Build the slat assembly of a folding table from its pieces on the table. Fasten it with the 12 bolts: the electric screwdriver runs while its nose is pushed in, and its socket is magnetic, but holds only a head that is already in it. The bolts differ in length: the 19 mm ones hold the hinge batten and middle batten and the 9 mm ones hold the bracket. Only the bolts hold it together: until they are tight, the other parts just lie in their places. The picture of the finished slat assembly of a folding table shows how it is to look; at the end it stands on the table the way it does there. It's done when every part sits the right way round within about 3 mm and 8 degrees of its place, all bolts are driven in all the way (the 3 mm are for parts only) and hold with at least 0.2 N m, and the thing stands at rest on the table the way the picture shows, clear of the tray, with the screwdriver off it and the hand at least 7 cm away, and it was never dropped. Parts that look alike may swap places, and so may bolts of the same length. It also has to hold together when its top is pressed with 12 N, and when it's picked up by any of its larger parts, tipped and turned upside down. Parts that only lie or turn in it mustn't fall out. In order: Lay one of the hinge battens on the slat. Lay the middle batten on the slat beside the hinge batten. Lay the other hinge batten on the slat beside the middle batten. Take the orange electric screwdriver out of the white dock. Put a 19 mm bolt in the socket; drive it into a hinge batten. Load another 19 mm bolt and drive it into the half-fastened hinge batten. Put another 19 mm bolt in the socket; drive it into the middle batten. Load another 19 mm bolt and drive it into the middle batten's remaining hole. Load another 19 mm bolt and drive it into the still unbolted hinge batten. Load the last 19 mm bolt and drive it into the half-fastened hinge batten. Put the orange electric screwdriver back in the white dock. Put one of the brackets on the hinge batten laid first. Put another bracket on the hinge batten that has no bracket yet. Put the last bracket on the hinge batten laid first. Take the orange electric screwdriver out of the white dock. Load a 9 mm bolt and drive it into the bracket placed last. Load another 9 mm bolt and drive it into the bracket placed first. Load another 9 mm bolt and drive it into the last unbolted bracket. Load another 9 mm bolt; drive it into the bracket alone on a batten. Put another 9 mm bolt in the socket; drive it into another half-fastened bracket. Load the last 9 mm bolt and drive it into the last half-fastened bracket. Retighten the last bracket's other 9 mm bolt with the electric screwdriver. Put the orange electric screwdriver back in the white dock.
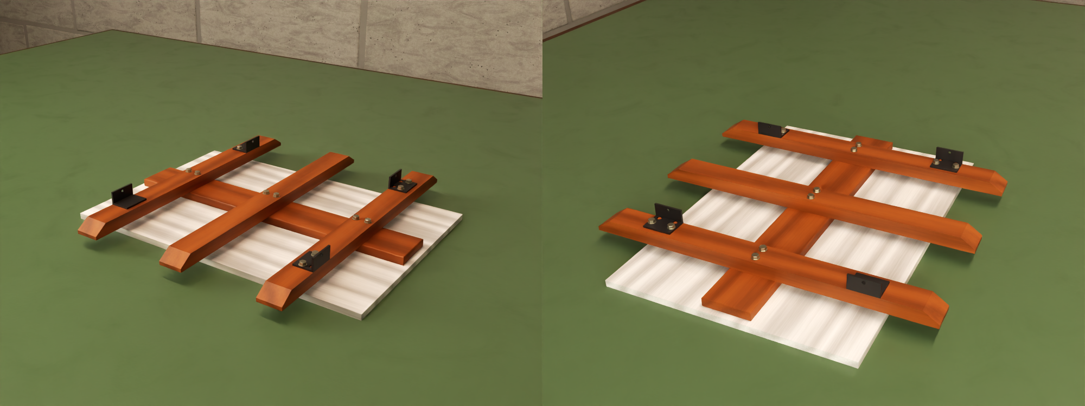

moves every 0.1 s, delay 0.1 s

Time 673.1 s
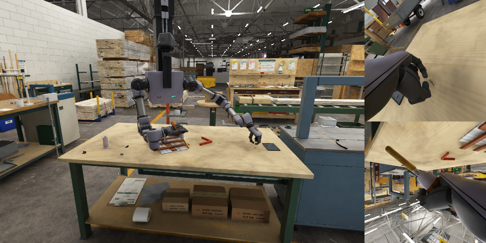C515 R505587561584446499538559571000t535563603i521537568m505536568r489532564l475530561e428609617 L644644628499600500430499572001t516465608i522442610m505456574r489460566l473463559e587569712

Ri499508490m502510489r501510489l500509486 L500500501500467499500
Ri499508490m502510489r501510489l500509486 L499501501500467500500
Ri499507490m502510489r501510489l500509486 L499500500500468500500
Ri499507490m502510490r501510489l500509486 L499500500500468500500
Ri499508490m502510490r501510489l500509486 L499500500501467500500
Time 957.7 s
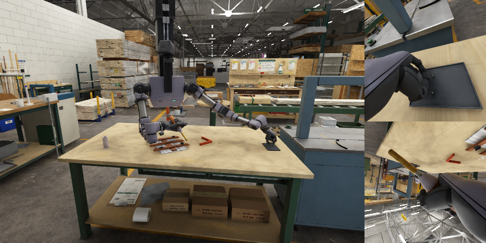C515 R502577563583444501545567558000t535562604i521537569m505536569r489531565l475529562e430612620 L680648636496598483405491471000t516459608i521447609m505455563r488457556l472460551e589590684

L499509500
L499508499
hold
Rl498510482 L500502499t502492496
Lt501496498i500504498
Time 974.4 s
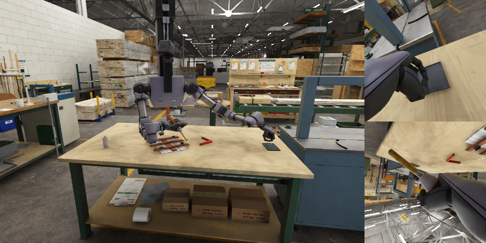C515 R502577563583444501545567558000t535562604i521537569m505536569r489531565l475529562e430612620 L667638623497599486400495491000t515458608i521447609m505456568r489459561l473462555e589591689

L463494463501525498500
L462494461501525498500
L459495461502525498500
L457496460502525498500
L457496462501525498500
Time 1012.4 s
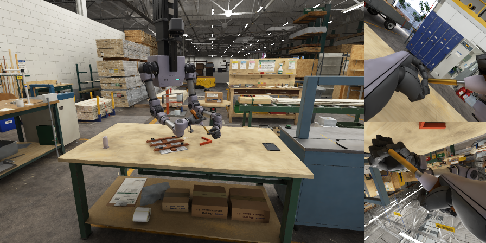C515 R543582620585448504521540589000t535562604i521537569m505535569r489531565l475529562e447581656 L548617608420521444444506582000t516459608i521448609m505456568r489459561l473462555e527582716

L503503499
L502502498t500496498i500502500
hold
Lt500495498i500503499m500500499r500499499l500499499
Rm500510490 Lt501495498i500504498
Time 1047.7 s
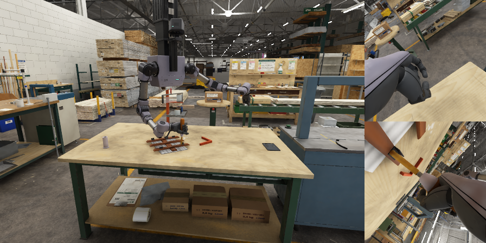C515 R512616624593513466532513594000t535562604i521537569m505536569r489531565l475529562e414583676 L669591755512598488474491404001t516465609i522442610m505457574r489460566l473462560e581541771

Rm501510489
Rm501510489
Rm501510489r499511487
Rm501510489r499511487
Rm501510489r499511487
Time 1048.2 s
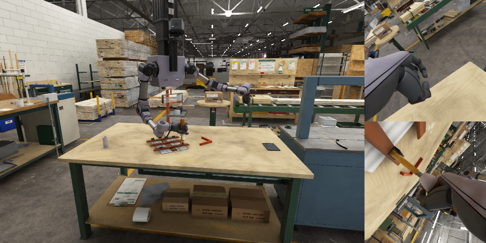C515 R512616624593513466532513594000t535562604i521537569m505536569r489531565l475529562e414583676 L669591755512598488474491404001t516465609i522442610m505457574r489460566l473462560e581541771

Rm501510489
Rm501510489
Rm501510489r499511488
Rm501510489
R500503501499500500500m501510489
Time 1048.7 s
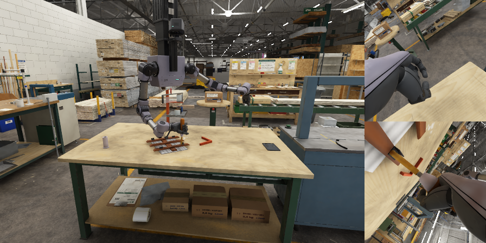C515 R512616624593513466532513594000t535562604i521537569m505536569r489531565l475529562e414583676 L669591755512598488474491404001t516465609i522442610m505457574r489460566l473462560e581541771

R503501501500500503500m501510489
R508501501500500507500m501510489
R513504499501499512500m501510489
R516509498502500516500m501510489
R517511498503500519500m501510489r499511488
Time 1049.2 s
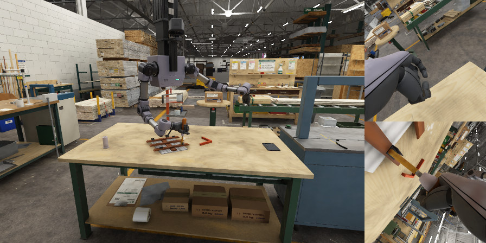C515 R515617624592523467530516594000t535562604i521537569m505536569r489531565l475529562e416584675 L669591756512598488474491404001t516465609i522442610m505457574r489460566l473462560e581541771

R517512498503500519500m501510489r499511488
R515513498503500519500m501510489r499511488
R512513499503500516500m501510489r499511488
R508510499502500513500m501510489r499511488
R504506499501500508500m501510489r499511488
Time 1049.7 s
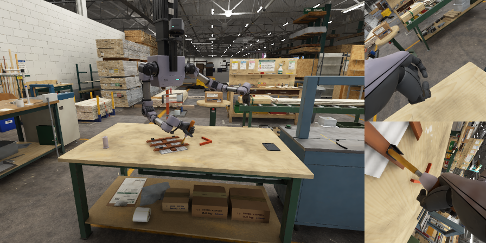C515 R524624623579552468524521595000t535562604i521537569m505535569r489531565l475529562e427585670 L669590756513598488474492404001t516465609i522442610m505457574r489460566l473462560e581541771

R502501500501500504500m501510489r499511488
R501496500m501510489r499511488
R503492500m501510489r499511488
R504492499m501510489r499511488
R504494499m501510489r499511488
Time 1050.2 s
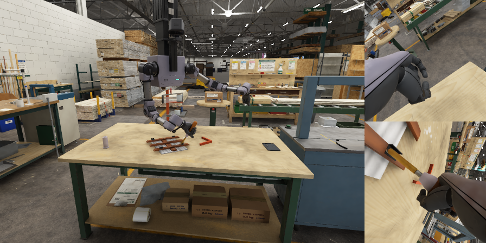C515 R525625623575559469523522595000t535562604i521537569m505536569r489531565l475529562e431584669 L669591756512598488474491404001t516465609i522442610m505457574r489460566l473462560e581541771

Rm501510489r499511488
Rm501510489r499511488
Rm501510489r499511488
Rm501510489r499511488
R500500499500500500500m501510489r499511488
Rm501510489r499511488
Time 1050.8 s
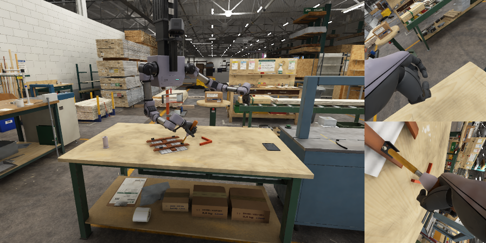C515 R526624623575558469523522595000t535562604i521537569m505536569r489531565l475529562e431584669 L669591756512598488474491404001t516465609i522442610m505457574r489460566l473462560e581540771

R500499500m501510489r499511488
Rm501510489r499511488
Rm501510489r499511488
Rm501510489r499511488
Rm501510489r499511488
Rm501510489
Rm501510489
Rm501510489
Rm501510489
Rm501510489
Rm501510489
Rm501510489
Rm501510489
Rm501510489
Rm501510489
Rm501510489l498511483
Rm501510489l498511483
Rm501510489l498511484
Rm501510489l498511484
Rm501510489l498511484
Rm501510489
Rm501510489
Rm501510489
Rm501510489
Rm501510489
Rm501510489
Rm501510489
Rm501510489
Rm501510489
Rm501510489
Rm501510489
Rm501510489
Rm501510489
Rm501510489
Rm501510489
Rm501510489
Rm501510489
Rm501510489
Rm501510489
Rm501510489
Rm501510489
Rm501510489
Rm501510489
Rm501510489
Rm501510489
Rm501510489
Rm501510489
Rm501510489
Rm501510489
Rm501510489
Rm501510489
Rm501510489
Rm501510489
Rm501510489l498511483
Rm501510489l498511483
Rm501510489l498511484
Rm501510489l498511484
Rm501510489l498511484
Rm501510489l498511484
Rm501510489l498511484
Rm501510489l498511484
R500492500m501510489l498511484 L500503500
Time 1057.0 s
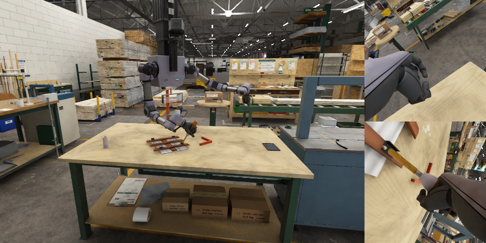C515 R526624623575558469523522595000t535562604i521537569m505536569r489531565l475529562e431584669 L669591756512598488474491404001t516465609i522442610m505457574r489460566l473462560e581541771

R499478500500499500500m501510489l498511484 L500508501
R501465498497497496500m501510489l498511484 L500509501
R505457494493493489500m501510489l498511484 L499506500
R509453492490490483500m501510489l498511484
R511452492488488479500m501510489l498511484
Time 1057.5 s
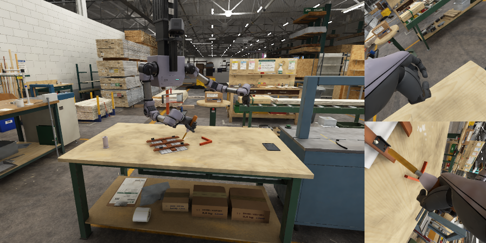C515 R527611622581551470520525595000t535562604i521537569m505536569r489531565l475529562e431584668 L669593756512598488474491404001t516465609i522442610m505457574r489460566l473462560e580542770

R512451492487487478500m501510489l498511484
R513452490486487477500m501510489l498511484
R515451488486487477500m501510489l498511484
R515451488486488477500m501510489r499512488l498511484
R515451489486488478500m501510489r499512488l498511484
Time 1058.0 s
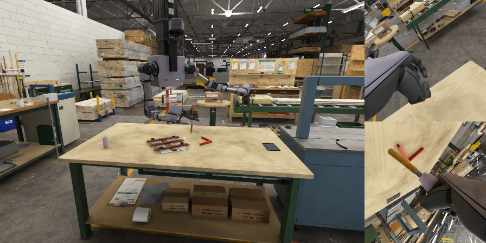C515 R534585618598509483512540591000t535562604i521537569m505536569r489531565l475529562e434584661 L669593756512598488474491404001t516465609i522442610m505457574r489460566l473462560e580542770

R515451489486487478500m501510489r499512488l498511484
R516452489487487477500m501510489r499512488l498511484
R517451488486487477500m501510489r499512488l498511484
R518451488486488478500m501510489r499512488l498511484
R519451487486488478500m501510489r499512488l498511484
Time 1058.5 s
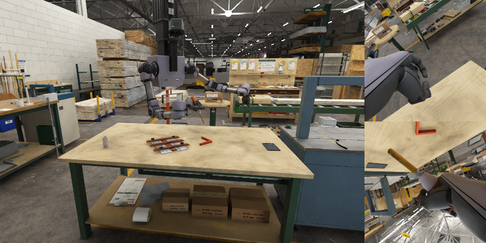C515 R541558613594467509512556582000t535562604i521537569m505536569r489531565l475529562e445580648 L669593756512598488474491404001t516465609i522442610m505457574r489460566l473462560e580542770

R518454488487488479500m501510489r499512488l498511484
R515461491489490483500m501510489r499512488l498511484
R510473495493493488500m501510489r499512488l498511484
R505488498m501510489r499512488l498511484
Rm501510489r499511488l498511484
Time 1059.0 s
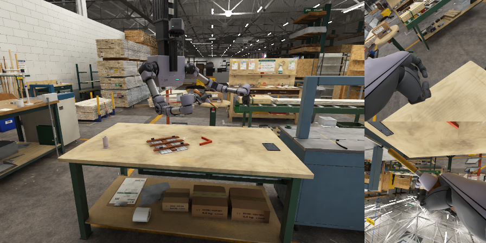C515 R548537609575443534519567572000t535562604i521537569m505535569r489531565l475529562e460571634 L669593756512598488474491404001t516465609i522442610m505457574r489460566l473462560e580542770

Rm501510489l498511484 L500500500
Rm501510489l498511484
Rm501510489l498511484
R500499500499500501500m501510489l498511484 B502499499
Rm501510489l498511484 B508494493
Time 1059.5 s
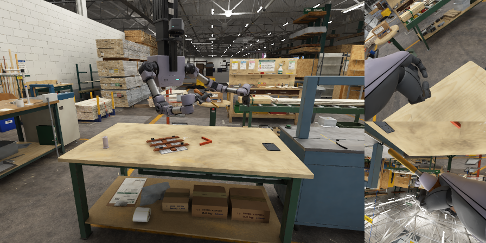C515 R549536609574442534519567572000t535562604i521537569m505535569r489531565l475529562e460570634 L669593756512598488474491404001t516465609i522442610m505457574r489460566l473462560e580542770

Rm501510489l498511484 B518486485
Rm501510489l498511484 B529478476
Rm501510489l498511484 B539470468
Rm501510489l498511484 B544463461
Rm501510489l498511484 B548457457
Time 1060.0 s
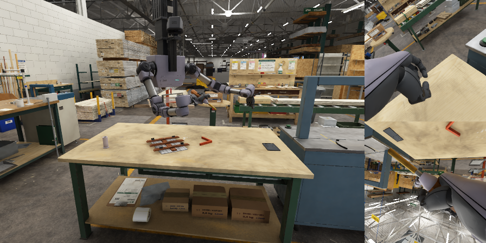C515 R541536587576442529524567570000t535562604i521537569m505535569r489531565l475529562e456570621 L672593725512598487467491406001t516465609i522442610m505457574r489460566l473462560e584542750

Rm501510489l498511484 B551456455
Rm501510489l498511484 B551458456
Rm501510489l498511484 B547463460
Rm501510489l498511484 B543467464
Rm501510489l498511484 B535473471
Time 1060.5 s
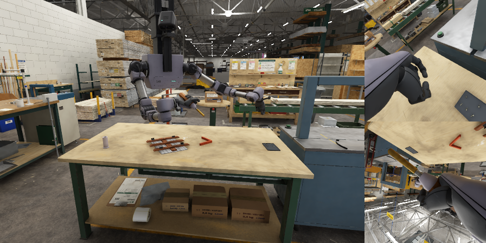C515 R517536541580442516535567565000t535562604i521537569m505535569r489531565l475529562e437570586 L668593655509599485452492413001t516465609i522442610m505457574r489460566l473462560e585542690

Rm501510489l498511484 B524481479
Rm501510489l498511484 B513489488
Rm501510489l498511484
Rm501510489l498511484
Rm501510489l498511484
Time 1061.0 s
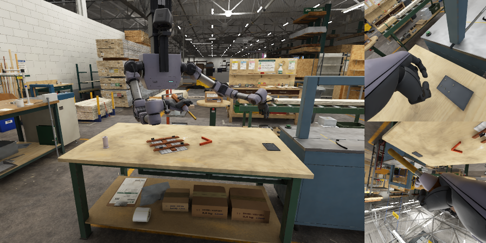C515 R510536531581442513538567564000t535562604i521537569m505535569r489531565l475529562e431570578 L666593638509599485449492415001t516465609i522442610m505457574r489460566l473462560e584542676

Rl498511484
Rl498511484
Rl498511484
Rl498511484
Rl498511484
Rm501510490l498511484
Rm501510490l498511484
Rm501510490l498511484
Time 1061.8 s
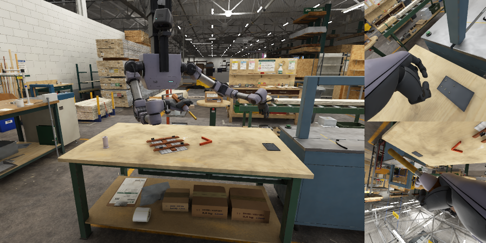C515 R510536531581442513538567564000t535562604i521537569m505536569r489531565l475529562e432570579 L666593639509598485448491415001t516465609i522442610m505457574r489460566l473462560e584542677

R500501500m501510489r499511488l498511484 L500502500
R500505500m501510489r499511488l498511484e500506500 L500506500
R500512500m501510489r499511488l498511484e500513500 L500513500e500513500
R500519500r499511488l498511484e500521499 L500519500e501520500
R500523500r499511488l498511484e500525499 L500524500e500525500
R501528500r499511488l498511484e500530499 L500529499e500529500
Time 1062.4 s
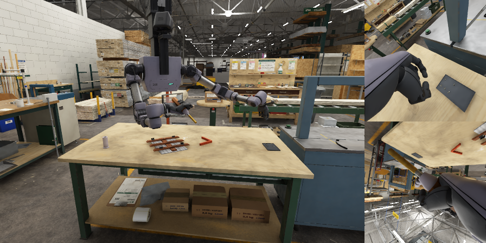C515 R510542531581442513538567564000t535562604i521537569m505536569r489531565l475529562e432575579 L666600639508599485449491415001t516465609i522442610m505457574r489460566l473462560e584547677

R501532500r499511488l498511484e501534499 L500533499e500534500
R500534500r499511488l498511484e501538499 L500535499e502537502
R500537499r499511488l498511484e501544498 L500538500e503540503
R500536499i501509487m501510490r499511488l498511484e502548496 L500537500e504542505
R501535499i501509487m501510490r499511488l498511484e503551495 L500535499e506543506
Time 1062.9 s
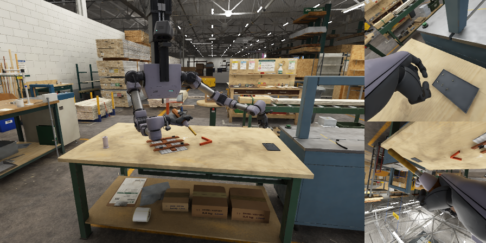C515 R510560531580442513538567564000t535562604i521537569m505536569r489531565l475529562e431588580 L666617639509598485448491415001t516465609i522442610m505457574r489460566l473462560e583562675

R501532500r499511488l498511484e504553494 L501533499e508543507
R500528500m501510489r499511488l498511484e504552493 L501528499e509540509
R501524499m501510489r499511488l498511484e504550492 L501525499e510538510
R501518499m501510489r499511488l498511484e505546491 L501519499e511533511
R501510499i501509488m501510490r499511488l498511484e505539491 L501512499e511525511
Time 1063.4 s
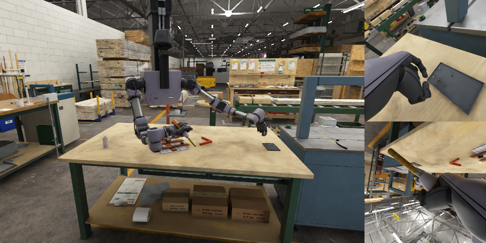C515 R510575531581442512538567564000t535562604i521537568m505535569r489531565l475529562e430602581 L666633639509598484448491415001t516465609i522442610m505457574r489460566l473462560e582577674

R501504499m501510490r499511488l498511484e504530492 L501505499e510517510
Rm501510490r499511488l498511484e504521493 Le508511508
Rm501510489r499511488l498511484
R500499500m501510489r499511488l498511484
Rm501510489r499511488l498511484
